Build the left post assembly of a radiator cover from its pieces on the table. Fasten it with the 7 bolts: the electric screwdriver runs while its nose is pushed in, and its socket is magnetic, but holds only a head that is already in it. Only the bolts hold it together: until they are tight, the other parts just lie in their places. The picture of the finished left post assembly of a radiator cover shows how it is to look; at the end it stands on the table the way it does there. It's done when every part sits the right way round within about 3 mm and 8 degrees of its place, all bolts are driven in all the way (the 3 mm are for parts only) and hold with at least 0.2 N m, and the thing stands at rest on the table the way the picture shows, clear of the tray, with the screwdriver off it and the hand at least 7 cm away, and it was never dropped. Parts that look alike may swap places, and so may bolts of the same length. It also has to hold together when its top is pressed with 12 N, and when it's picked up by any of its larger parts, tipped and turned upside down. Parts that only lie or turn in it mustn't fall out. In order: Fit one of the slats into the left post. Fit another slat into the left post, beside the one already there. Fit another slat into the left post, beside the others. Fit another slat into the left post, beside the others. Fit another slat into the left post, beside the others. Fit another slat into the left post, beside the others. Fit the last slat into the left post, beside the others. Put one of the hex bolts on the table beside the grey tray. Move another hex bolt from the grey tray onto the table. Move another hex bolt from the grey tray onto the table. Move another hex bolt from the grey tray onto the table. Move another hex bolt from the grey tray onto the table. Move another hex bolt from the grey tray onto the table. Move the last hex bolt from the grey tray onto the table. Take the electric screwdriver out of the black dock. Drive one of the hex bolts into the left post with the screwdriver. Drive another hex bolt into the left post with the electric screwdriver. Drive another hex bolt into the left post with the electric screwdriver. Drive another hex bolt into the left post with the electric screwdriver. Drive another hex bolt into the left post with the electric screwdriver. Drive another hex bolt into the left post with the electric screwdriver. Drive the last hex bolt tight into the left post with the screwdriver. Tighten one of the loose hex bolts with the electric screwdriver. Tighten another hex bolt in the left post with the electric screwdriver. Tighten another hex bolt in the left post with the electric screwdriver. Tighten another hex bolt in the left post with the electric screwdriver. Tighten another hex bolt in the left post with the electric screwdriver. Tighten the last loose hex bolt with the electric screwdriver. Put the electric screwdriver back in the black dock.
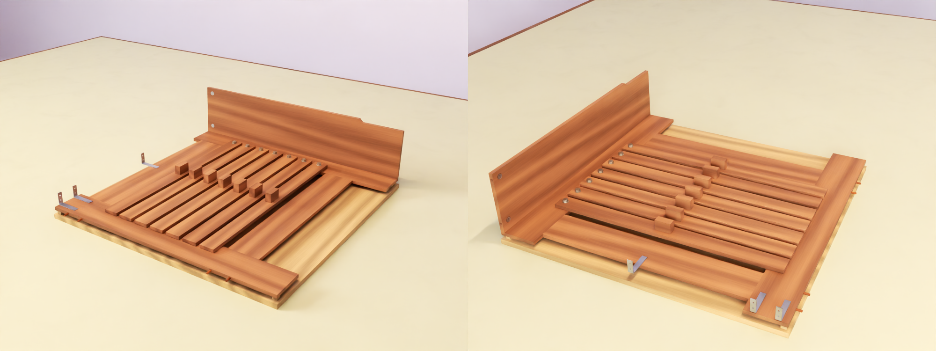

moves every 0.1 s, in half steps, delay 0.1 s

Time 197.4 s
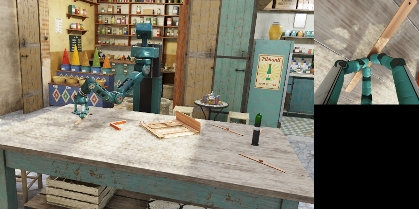C513 R373632700502600501599498484008t500497649i515508652m486508652e427607741

R440500586502524500500i485495493m515494493
R442498590500524502500i485495493m515494493
R442498592500522502500i485495493m515494493
R445498596502522502500t500503498i485495492m515495492
R449498598502522502500i485495492m515495492
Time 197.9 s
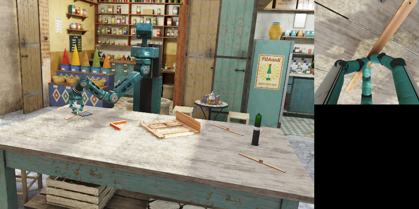C513 R359632723502600501594498466008t500497650i515508652m486508652e420608750

R455496599502522502500i485495492m515495492
R457494601502522502500i485495493m515495493
R459492603500522502500i485495493m515495493
R459490605500522500500i485495493m515495493
R461490605502524500500i485495493m515495493
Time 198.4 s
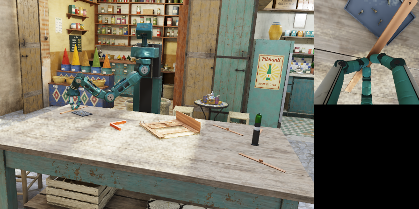C513 R347631750501600501585500447008t500497649i514508652m486508652e412609763

R467488603502524500500i485495493m515495493
R473486600502524502500i485495493m515495493
R479488602500524502500i485495493m515495493
R483490603500524500500i485495493m515495493
R483488603500524500500i485495493m515495493
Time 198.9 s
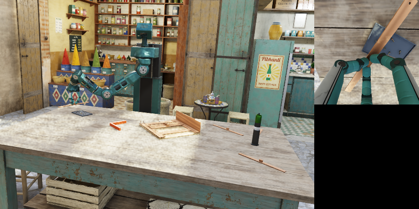C513 R339628778501600501571500429008t500497649i514508652m486508652e405607776

R485486603502524500500t500503499i485495493m515495493
R493482603502524500500i485495493m515495493
R499480604500526500500i485495493m515495493
R504482608500526502500i485495492m515495492
R506482612500524502500i485495492m515494492
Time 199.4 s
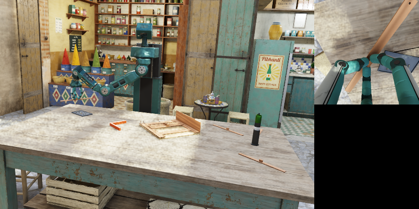C513 R337623809501600500550500414008t500497650i514508652m486508652e400603794

R506482610500524500500i485495492m515494492
R506482606500524500500i485495493m515495492
R507480602502524500500i485495493m515495492
R511480595502522502500i485495493m515495492
R510480584500520502500i485495492m515495492
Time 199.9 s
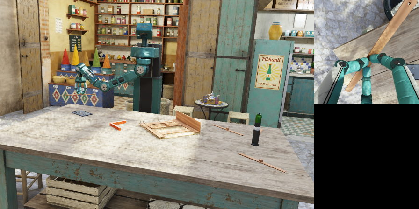C513 R339619835501600500532500405008t500497650i514508652m486508652e398598806

R509482572500516502500i485495492m515495492
R506482558502512500500i485495492m515495492
R505486544502510500500i485495493m515495493
R502494522i485495493m515495493
R500498506i485495493m515495493
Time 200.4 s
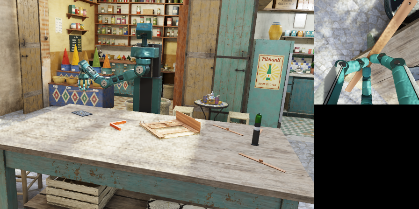C513 R341615851500600500520500402008t500497650i514508651m486508652e397592817

Ri485495492m515495492
Ri485495492m515495492
Ri485495492m515495492
Ri485495493m515495493
Ri485495493m515495493 B498500503
R499500492500498500500i485495493m515495493 B493500510
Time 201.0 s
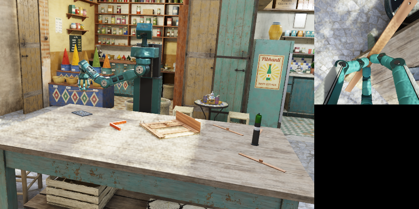C513 R341614851500600501520500402008t500497650i514508651m486508652e397592817

R495500480500496500500i485495492m515495492 B486500521
R492500466500492500500i485495492m515495492 B478499532
R494500458500490500500i485495492m515495492 B472499543
R495500456500490500500i485496493m515495493 B466498551
R497500460498492500500i485496493m515495493 B461498558
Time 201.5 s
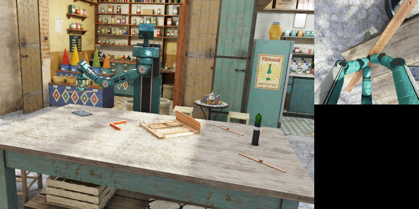C513 R338614838500600501536501407008t500497650i514508651m486508652e399593815

R500500464498494500500i485496493m515495493 B456497564
R503500470500494500500i485495493m515495492 B452497570
R504500472500494500500i485495493m515495492 B449496575
R505500477500494500500i485495493m515495492 B447496578
R505500481i485495493m515495493 B446496579
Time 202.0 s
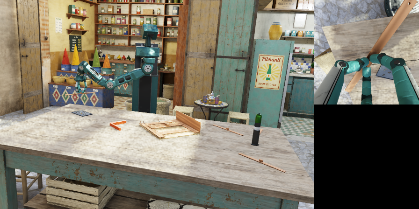C513 R342614817500600500564500423008t500497650i514508652m486508652e406594814

R503500491i485495493m515495493 B446496579
Ri485495493m515495493 B447496578
R497500501i485495492m515495492 B448496575
R495500504i485496492m515495492 B451497571
R491500511498502499500i485496492m515495492 B456497565
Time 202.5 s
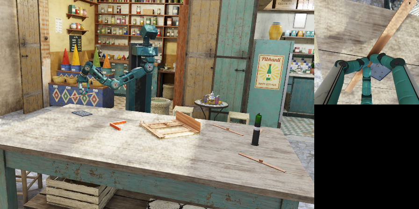C513 R350614805500600501584501446008t500497650i514508651m486508652e412595820

R487500515500504500500i485496493m515495493 B461497559
R484500518500506500500i485496493m515495493 B465498551
R480500523500506500500i485496493m515495493 B471498541
R475500529500508500500i485496493m515495492 B478499532
R475500531500508500500i485496493m515495492 B485499522
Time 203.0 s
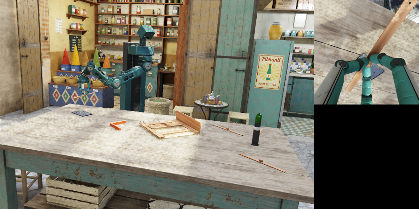C513 R352614804500600500591500459008t500497650i514508651m486508652e413593829

R473500532500508500500i485496493m515495492 B492499511
R474500530500508500500i485496493m515495493 B500499507
R482500522501506501500i485496493m515495493 B508499511
R500500500501502501500i485496493m515495493 B517500523
R520500474501496501500i485496493m515495492 B527500536
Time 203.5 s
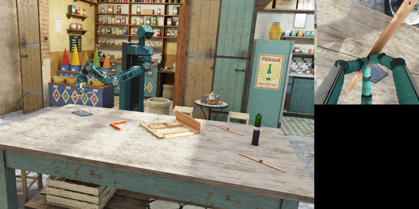C513 R349615808500600500590500457008t500497650i514508651m486508652e410592833

R531498459501490501500i485496493m515495492 B536501547
R536498459501490502500i485496493m516495492 B543502557
R536500464500490500500i485496493m515495493 B549503565
R532500472500492500500i485496493m515495493 B555504571
R528500477500494500500i485496493m515495493 B561504575
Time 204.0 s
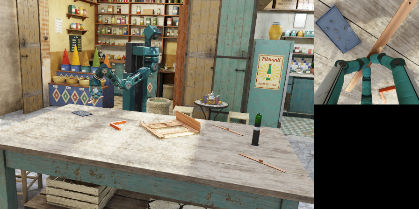C513 R390615765500600500598500482008t500497650i514508651m486508652e438593807

R525498483500494500500i485496493m516495492 B564505579
R520498487i485496493m516495492 B566506582
R517498493500496500500i485496493m516495492 B567506583
Ri485496493m516495492 B568506580
R501498504498500501500i485496493m516495492 B566506578
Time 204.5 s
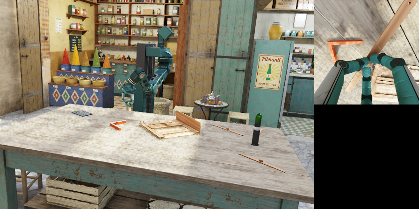C513 R462615722500600501599500516007t500497650i514508651m486508652e492593779

R495500505498502500500i485496493m516495492 B563505574
R487500506500504500500i485496493m516495492 B559505568
R477498509500504500500i485496493m516495492 B553504562
R470496508500504500500i485496493m516495492 B547503554
R464498508500506498500i485496493m516495492 B540503544
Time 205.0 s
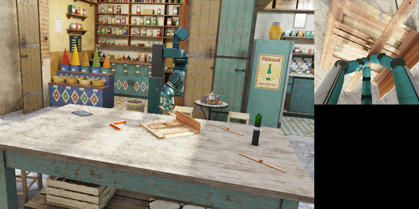C513 R527615707499600500592501539007t500497650i514508651m486508652e545593769

R462498507500508498500i485496493m516495492 B532502536
R460500505500508500500i485496493m516495492 B523502525
R451500506500510500500i485496493m516495492 B514501515
R447500504498510498500i485496493m516495492 B506501505
R449500504498510498500i485496493m516495492 B505501496
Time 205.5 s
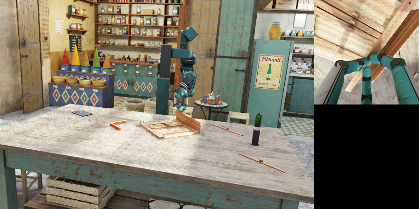C513 R545614706499600500591500541007t500497650i514508651m486508652e565592768

R455500505500508500500i485496493m516495492 B510501488
R461498504500508502500i485496493m516495492 B517501477
R461498506500508502500i485496493m516495492 B524500465
R455500508500510500500i485496493m516495492 B531500454
R451500511500510500500i485496493m516495492 B538499444
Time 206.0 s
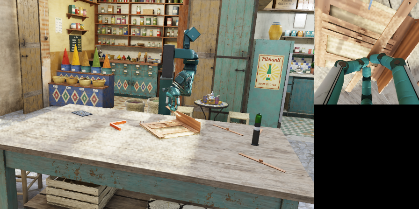C513 R529615708500600500597500525007t500497650i514508651m486508652e560591767

R456500513500510500500i485496493m516495492 B543498435
R460500514500510500500t500503498i485496493m516495492 B548497428
R469500514500508502500i485496493m516495492 B552496424
R475500513500506502500i485496493m516495492 B556496419
R482500511500504500500i485496493m515495492 B558495416
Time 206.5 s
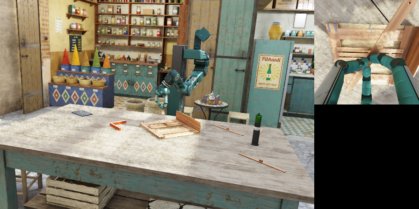C513 R513614718499600500600501495007t500497650i514508651m486508652e560590766

R486500509500502500500i485496493m515495492 B560494414
R490500507500502500500i485496493m515495492 B561494414
Ri485496494m515495493 B562494416
R501500497i485496494m515495493 B561494418
R504500494i485496493m515495493 B560494420
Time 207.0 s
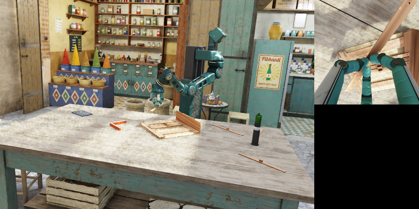C513 R505614732500600500593500463007t500497650i514508652m486508651e565590762

R504500491500498500500i485496493m515495493 B557495425
R507500486500496500500i485497493m515495493 B553495431
R508500481500496500500i485497493m515495493 B550496436
R509502479500496500500i485497493m515495493 B545496443
R509500475500494500500i485497493m515495493 B540497449
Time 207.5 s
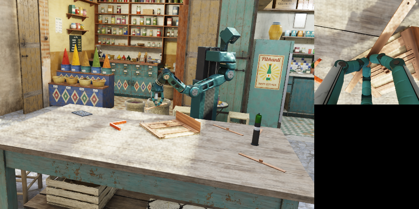C513 R505614739500600500581500441007t500497650i514508652m486508652e570590754

R511500474500494500500i485497493m515495493 B534497457
R511500470500492500500i485497493m515495493 B527498466
R511500468500492500500i485497493m515495493 B520498476
R513500464500492500500i485497493m515495493 B513498484
R514500465500492500500i485497493m515495493 B507498492
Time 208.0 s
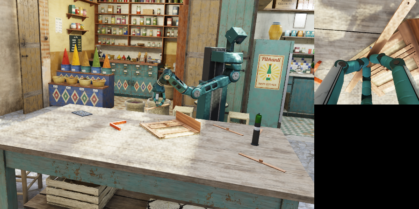C513 R508614736499600500576501435007t500497650i514508652m486508652e574590745

R514500468498492499500i485497493m515495493
R512500474498494499500i485497493m515495493
R508500486i485497493m515495493
Ri485497493m515495493
R501500498i485497493m515495493
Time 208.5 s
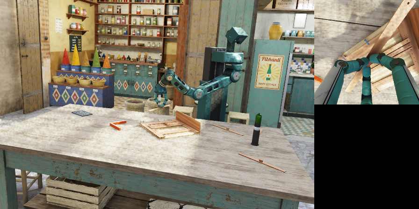C513 R511615729500600500579500439007t500497650i514508652m486508652e577591740

R500500497i485497493m515495493
Ri485497493m515495493
R501498498i485497493m515495493
Ri485497493m515495493
R501500498i485497493m515495493
R500500500i485497493m515495493 B500500500
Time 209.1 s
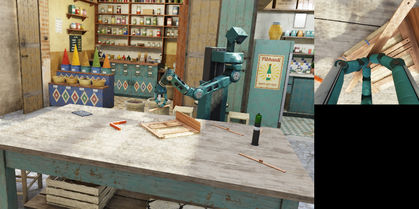C513 R511615729500600500579500438007t500497650i514508652m486508652e576591740

Ri485497493m515495493
Ri485497493m515495493
Ri485497493m515495493 E498500
Ri485497493m515495493 E484500
Ri485497493m515495493 E456500
Ri485497493m515495493 E422500
Ri485497493m515495493 E395500
